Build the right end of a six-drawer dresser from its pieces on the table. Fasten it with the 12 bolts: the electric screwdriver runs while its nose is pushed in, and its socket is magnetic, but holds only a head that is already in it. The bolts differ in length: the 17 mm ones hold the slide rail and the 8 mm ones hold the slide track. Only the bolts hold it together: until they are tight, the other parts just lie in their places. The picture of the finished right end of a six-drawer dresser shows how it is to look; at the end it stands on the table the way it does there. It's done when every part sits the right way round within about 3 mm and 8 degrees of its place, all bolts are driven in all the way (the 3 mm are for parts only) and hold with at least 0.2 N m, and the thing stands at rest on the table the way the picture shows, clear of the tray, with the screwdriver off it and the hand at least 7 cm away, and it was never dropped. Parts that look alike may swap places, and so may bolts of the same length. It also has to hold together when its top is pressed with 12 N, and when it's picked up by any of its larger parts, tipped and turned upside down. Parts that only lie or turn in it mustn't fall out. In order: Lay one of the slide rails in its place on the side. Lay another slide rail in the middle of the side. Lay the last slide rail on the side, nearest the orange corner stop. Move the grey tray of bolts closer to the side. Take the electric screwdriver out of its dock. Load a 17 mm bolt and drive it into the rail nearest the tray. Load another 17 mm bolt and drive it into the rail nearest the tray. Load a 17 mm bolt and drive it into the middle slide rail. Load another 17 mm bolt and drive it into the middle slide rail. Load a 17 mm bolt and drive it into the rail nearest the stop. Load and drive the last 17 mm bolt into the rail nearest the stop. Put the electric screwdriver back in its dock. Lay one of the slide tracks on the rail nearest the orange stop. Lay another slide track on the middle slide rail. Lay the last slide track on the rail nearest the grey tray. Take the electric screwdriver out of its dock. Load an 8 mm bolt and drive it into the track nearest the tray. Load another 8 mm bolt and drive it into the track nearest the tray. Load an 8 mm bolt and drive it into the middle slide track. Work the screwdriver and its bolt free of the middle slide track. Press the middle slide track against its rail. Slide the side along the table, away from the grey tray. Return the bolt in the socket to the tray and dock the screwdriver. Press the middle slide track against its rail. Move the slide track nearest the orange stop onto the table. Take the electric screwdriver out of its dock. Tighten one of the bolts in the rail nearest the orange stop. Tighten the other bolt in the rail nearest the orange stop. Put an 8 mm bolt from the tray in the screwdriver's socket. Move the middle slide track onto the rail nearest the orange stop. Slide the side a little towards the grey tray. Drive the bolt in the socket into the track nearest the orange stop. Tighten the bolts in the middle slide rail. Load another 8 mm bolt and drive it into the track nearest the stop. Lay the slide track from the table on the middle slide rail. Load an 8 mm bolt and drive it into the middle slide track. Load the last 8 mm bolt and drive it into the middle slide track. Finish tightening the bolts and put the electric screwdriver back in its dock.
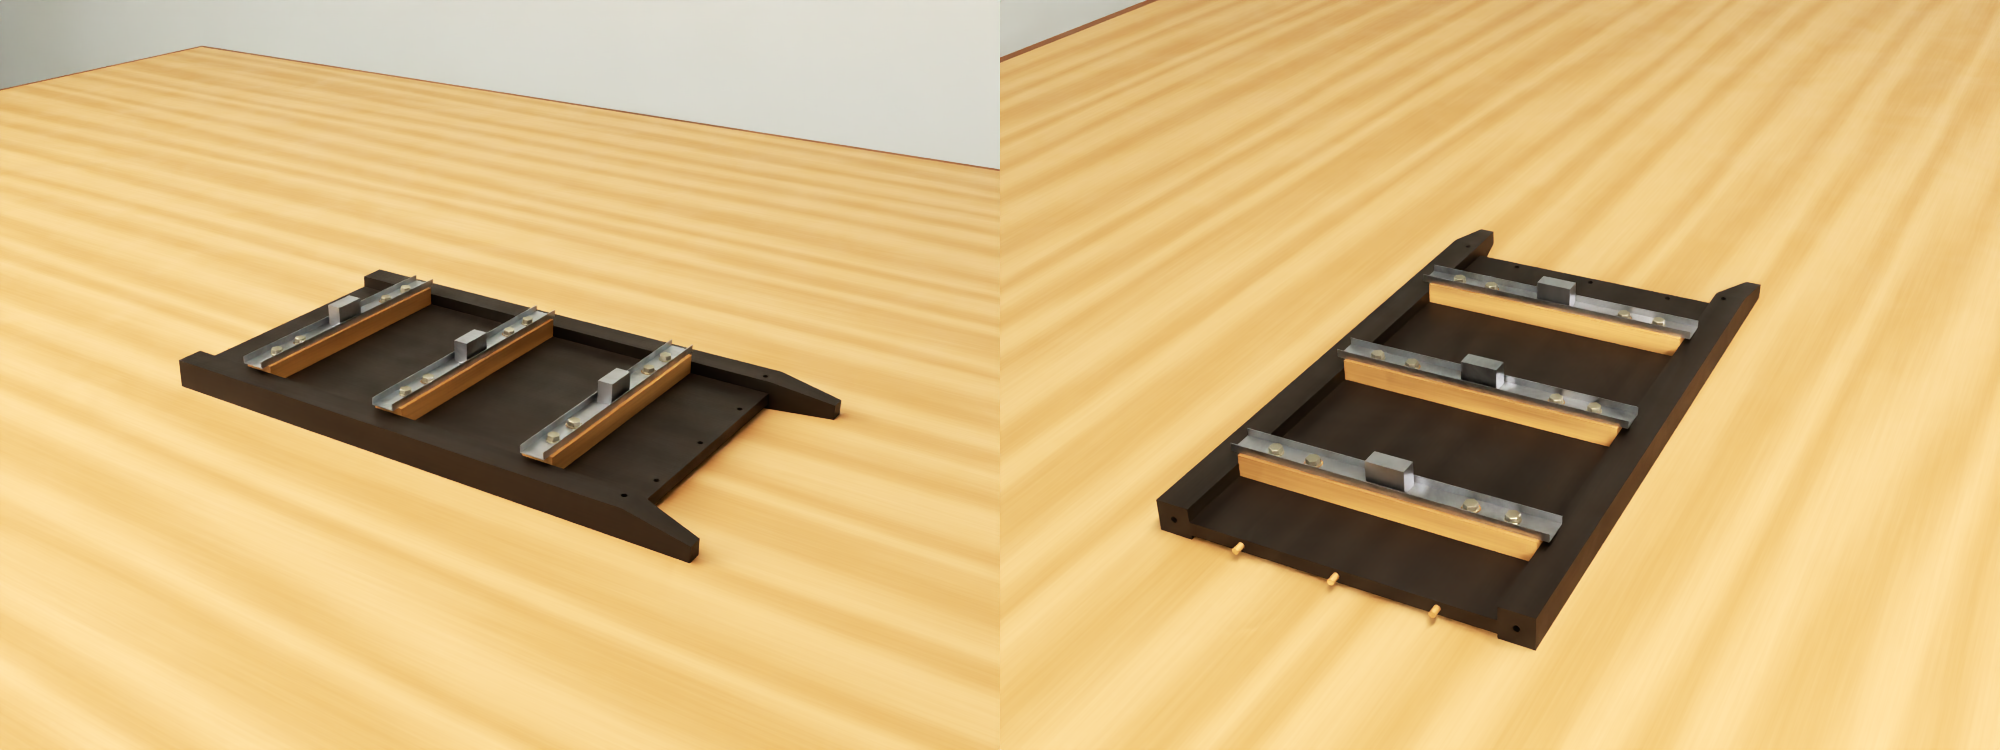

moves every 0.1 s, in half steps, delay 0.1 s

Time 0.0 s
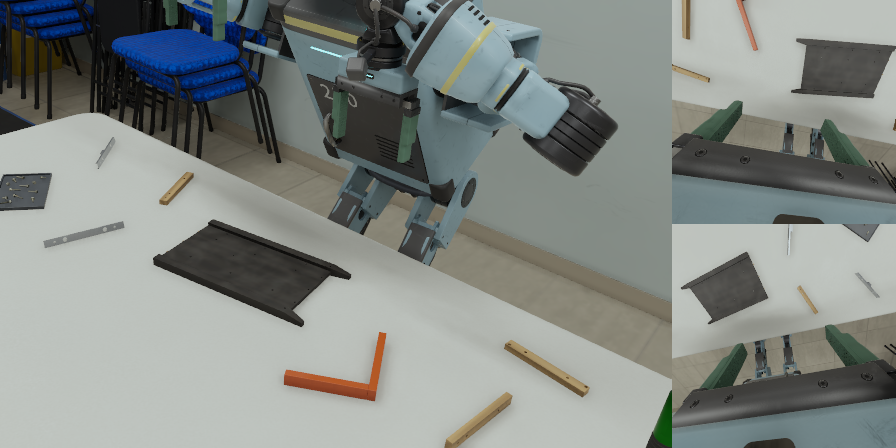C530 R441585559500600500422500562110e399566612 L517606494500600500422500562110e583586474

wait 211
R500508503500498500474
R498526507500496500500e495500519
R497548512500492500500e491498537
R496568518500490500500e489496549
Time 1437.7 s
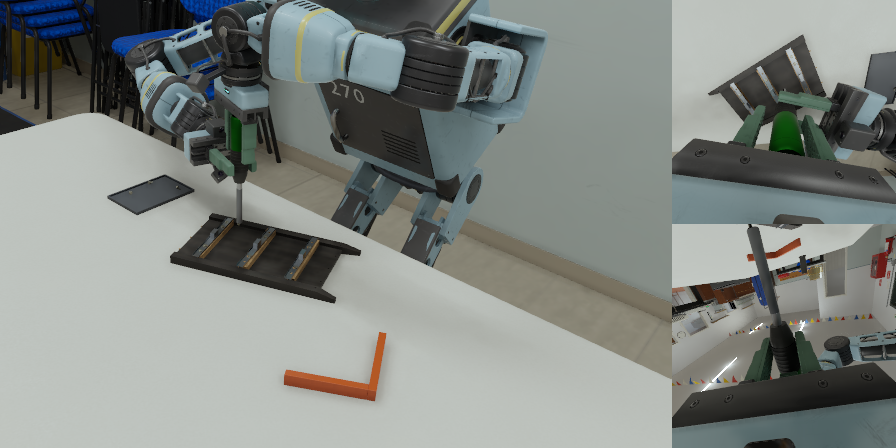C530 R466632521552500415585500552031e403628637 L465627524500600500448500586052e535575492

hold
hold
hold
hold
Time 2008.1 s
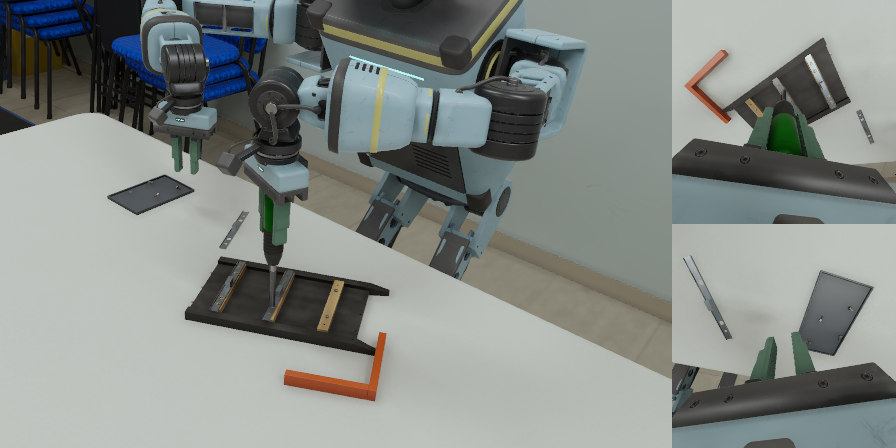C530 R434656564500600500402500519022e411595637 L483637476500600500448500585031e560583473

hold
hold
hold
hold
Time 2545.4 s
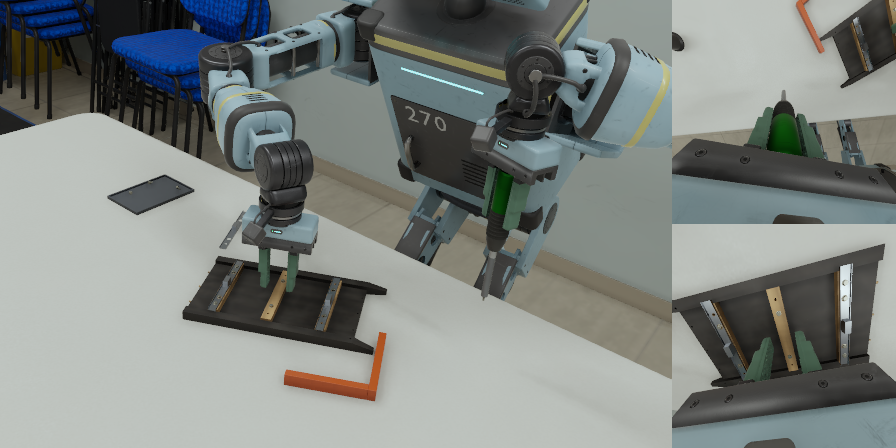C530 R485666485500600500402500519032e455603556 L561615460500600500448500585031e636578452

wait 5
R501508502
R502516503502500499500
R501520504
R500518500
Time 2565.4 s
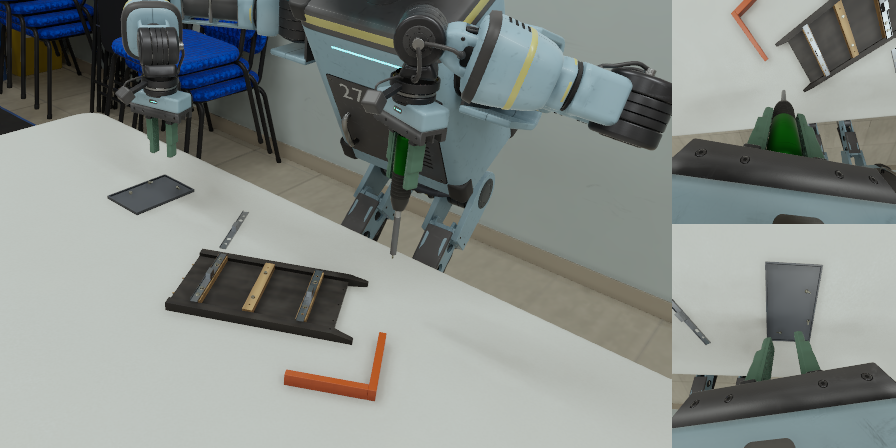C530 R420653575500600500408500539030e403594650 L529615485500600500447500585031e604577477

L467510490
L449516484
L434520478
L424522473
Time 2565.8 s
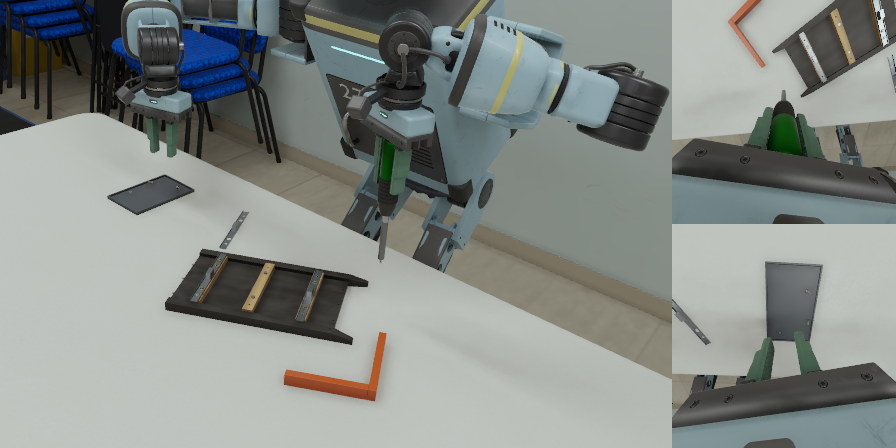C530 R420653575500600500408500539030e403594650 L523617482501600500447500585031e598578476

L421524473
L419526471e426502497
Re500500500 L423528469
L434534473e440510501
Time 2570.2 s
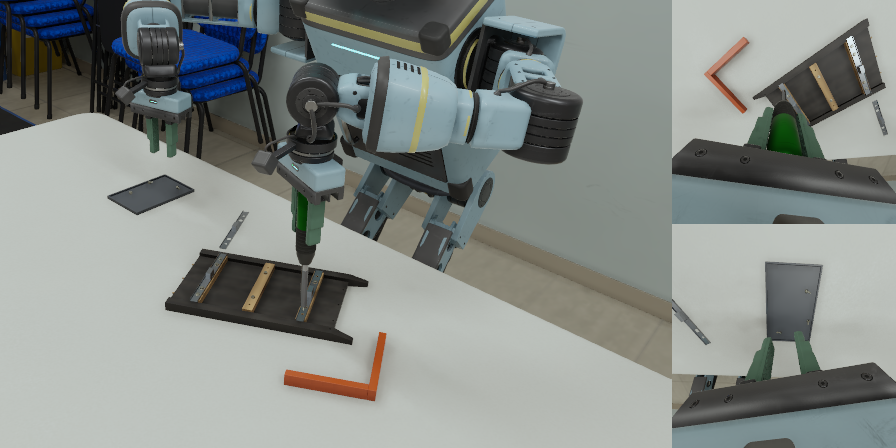C530 R420653575500600500408500539030e403593650 L495634472500600500447500585031e572584474

hold
hold
hold
hold
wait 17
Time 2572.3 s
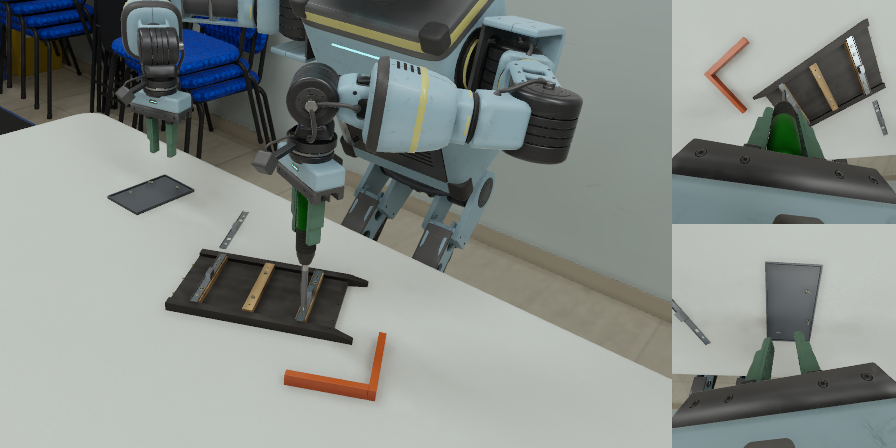C530 R420653575500600500408500539030e403593650 L495634472500600500447500585031e572584474

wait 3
L500498503
L498500504
L498504504
L498506501
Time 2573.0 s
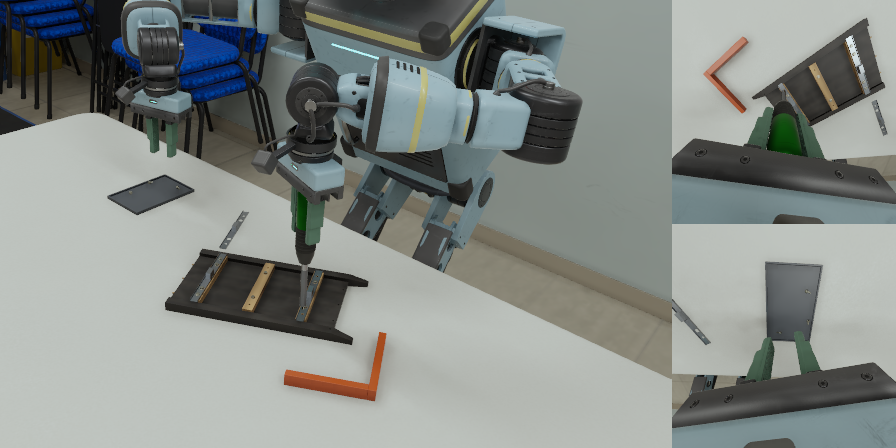C530 R420653575500600500408500539030e403593650 L495634473500600500447500585031e572584474

L500504500
hold
L500500500
hold
hold
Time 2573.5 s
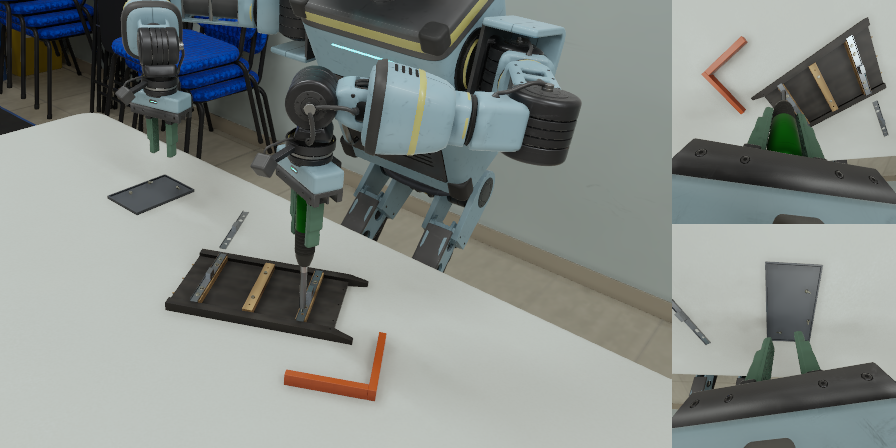C530 R420653575500600500408500539030e403593650 L495635473500600500447500585031e571584474

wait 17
L501500502
L501500504
hold
hold
L500498500
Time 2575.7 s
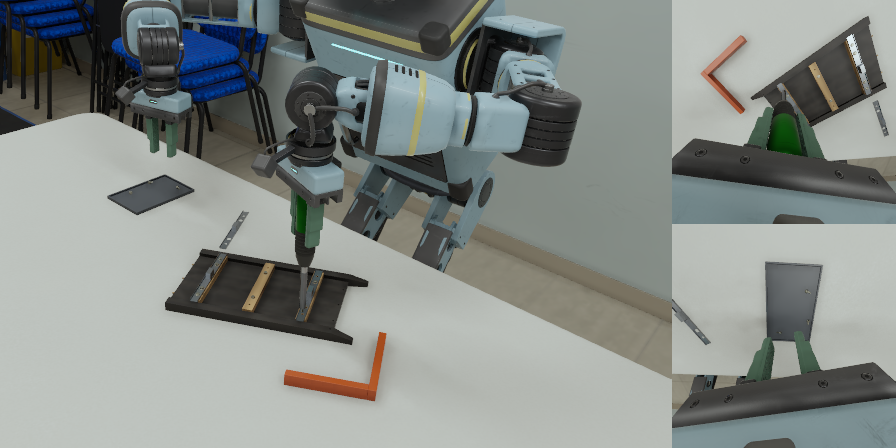C530 R420653575500600500408500539030e403593650 L495636473500600500447500585031e572584474

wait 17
L502498499
hold
hold
L500500500
hold
hold
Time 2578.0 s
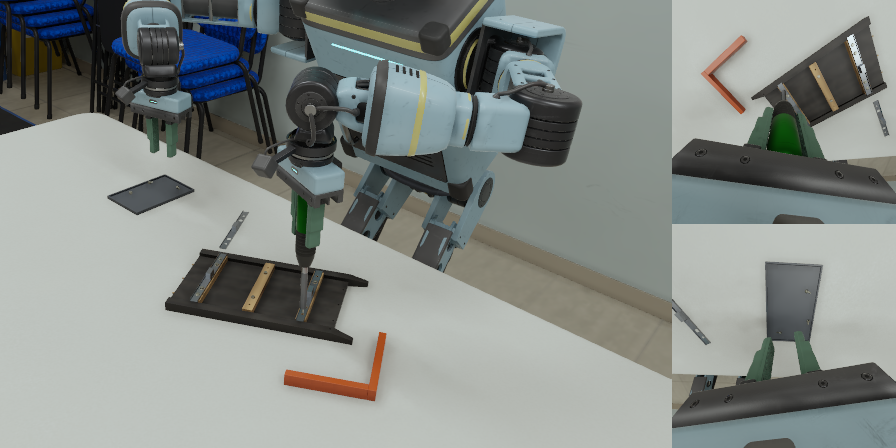C530 R420653575500600500408500539030e403593650 L495636473500600500447500585031e572585474

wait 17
L500500500
L501502502
L501504502
hold
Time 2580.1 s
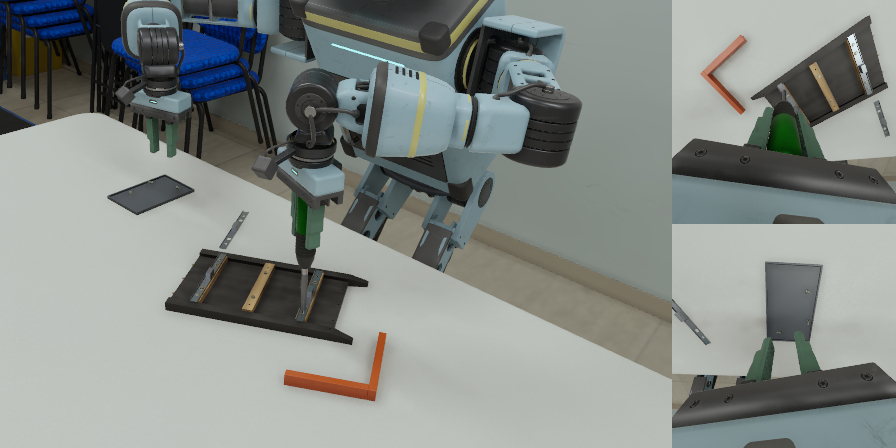C530 R420653575500600500408500539030e403593650 L495636473500600500447500585031e572585474

hold
hold
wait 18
L500500500
L502502499
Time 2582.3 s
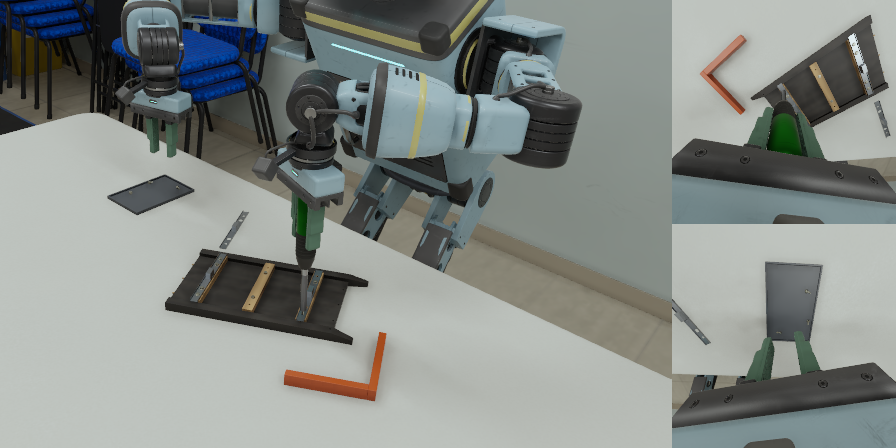C530 R420653575500600500408500539030e403593650 L495637473500600500447500585031e572585474

L502504499
L501504502
hold
L500502500
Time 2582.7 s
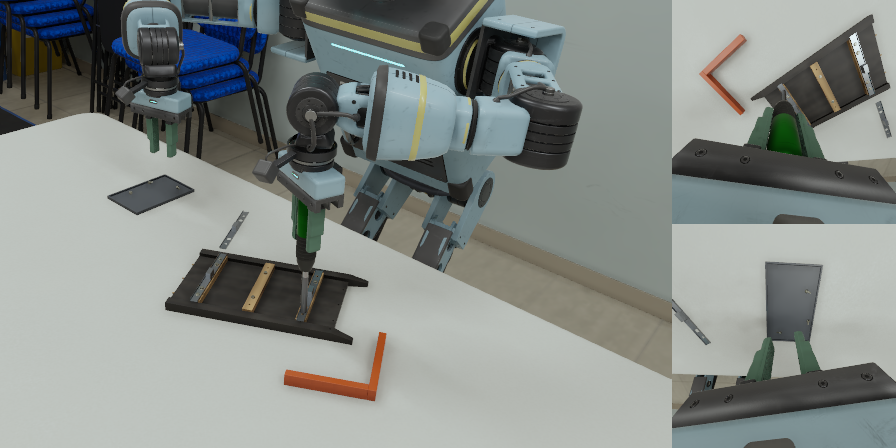C530 R420653575500600500408500539030e403593650 L495637473500600500447500585031e572586474

hold
hold
hold
hold
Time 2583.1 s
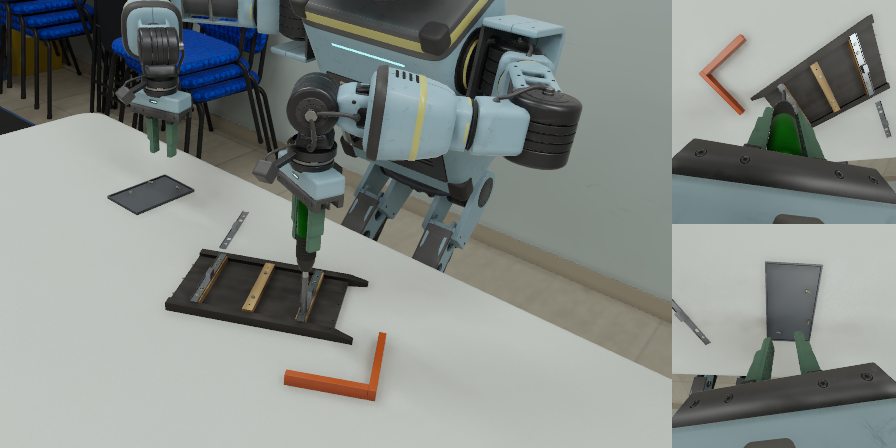C530 R420653575500600500408500539030e403593650 L495637473500600500447500585031e572586474

hold
hold
hold
hold
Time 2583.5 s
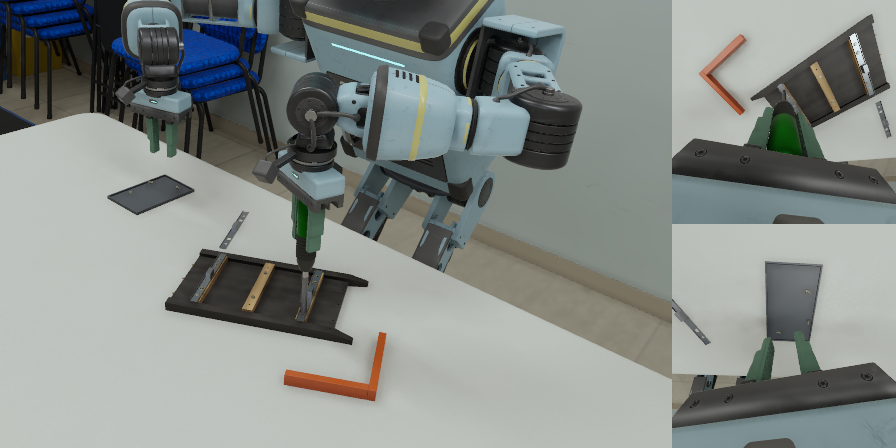C530 R420653575500600500408500539030e403593650 L495637473500600500447500585031e572586474

hold
hold
hold
hold
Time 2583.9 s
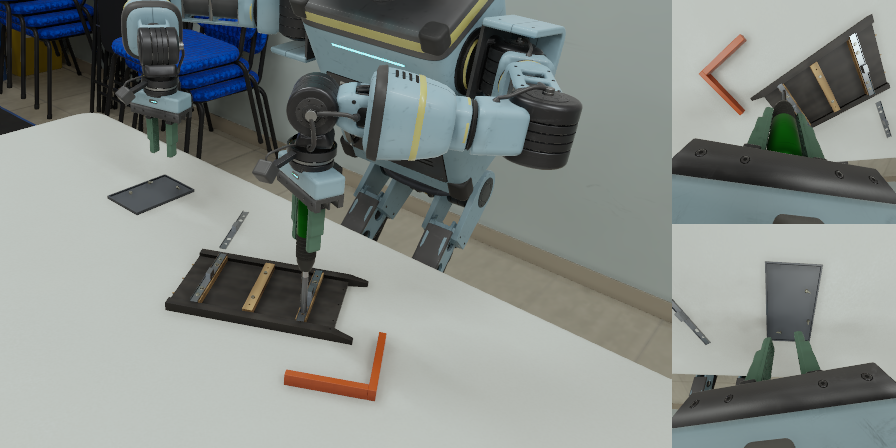C530 R420653575500600500408500539030e403593650 L495637473500600500447500585031e572586474

hold
hold
hold
hold
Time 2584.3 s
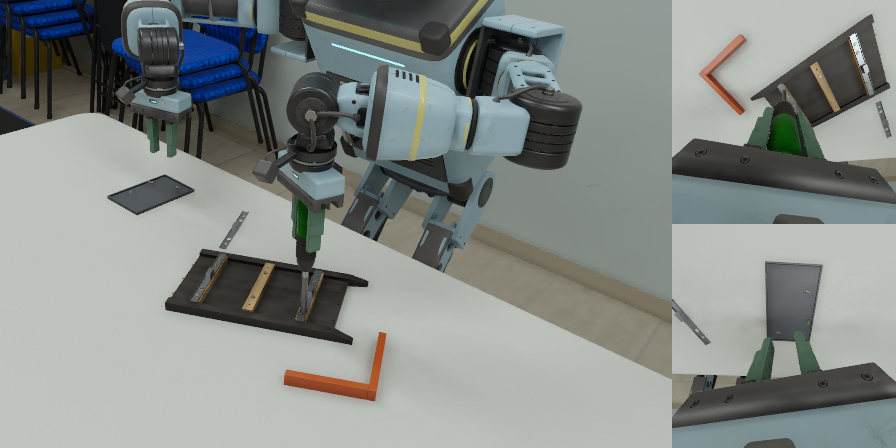C530 R420653575500600500408500539030e403593650 L495637473500600500447500585031e572586474

hold
hold
hold
hold
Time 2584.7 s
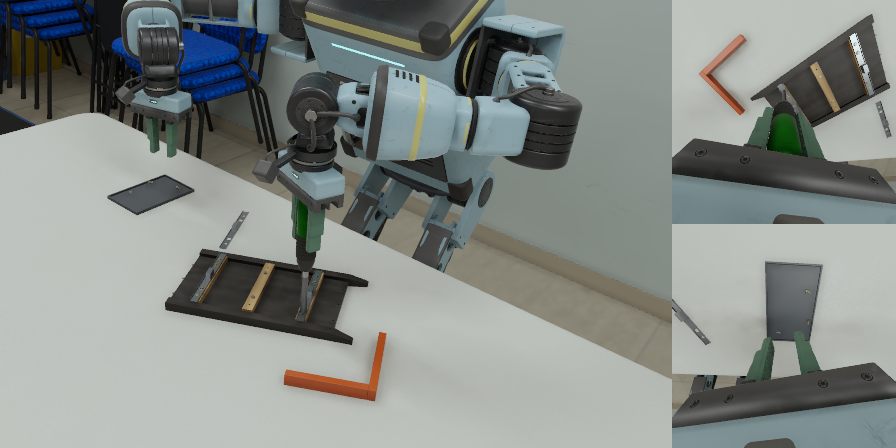C530 R420653575500600500408500539030e403593650 L495637473500600500447500585031e572586474

hold
hold
hold
hold
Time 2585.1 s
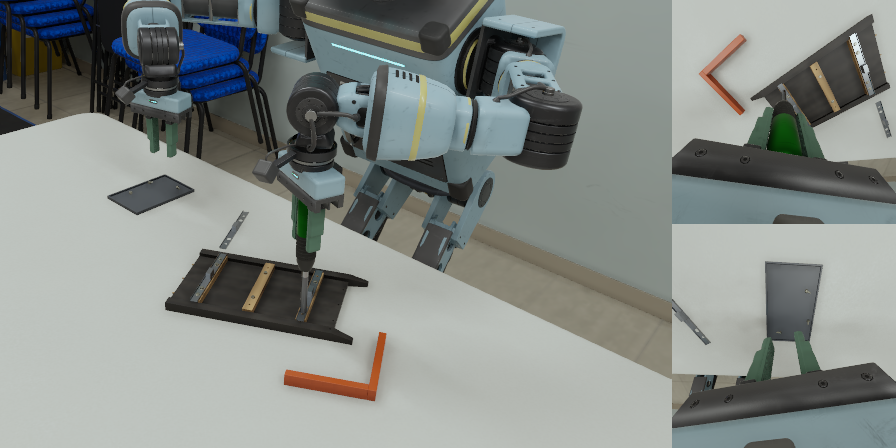C530 R420653575500600500408500539030e403593650 L495637473500600500447500585031e572586474

hold
hold
hold
hold
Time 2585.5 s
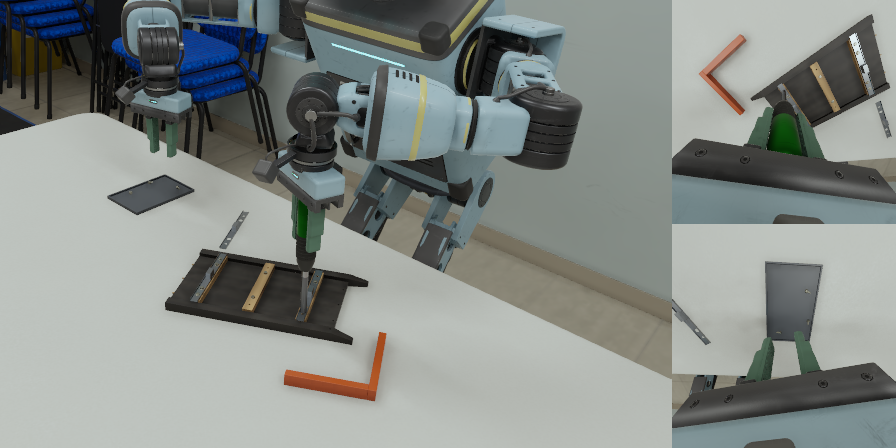C530 R420653575500600500408500539030e403593650 L495637473500600500447500585031e572586474

hold
hold
hold
hold
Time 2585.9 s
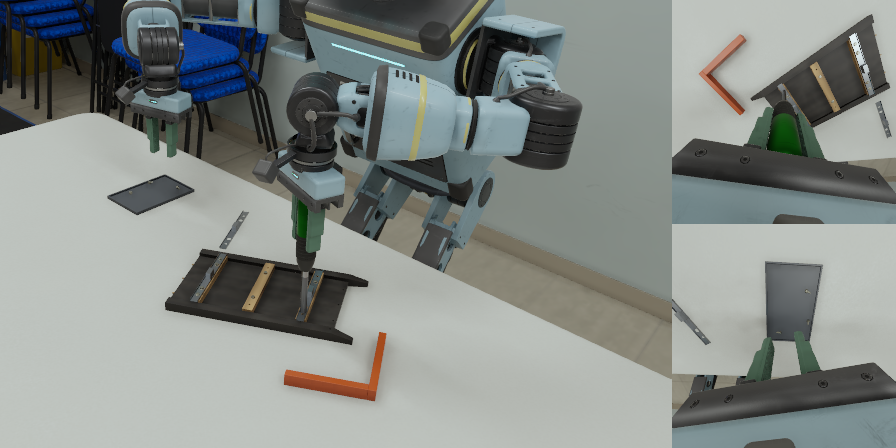C530 R420653575500600500408500539030e403593650 L495637473500600500447500585031e572586474

hold
hold
hold
hold
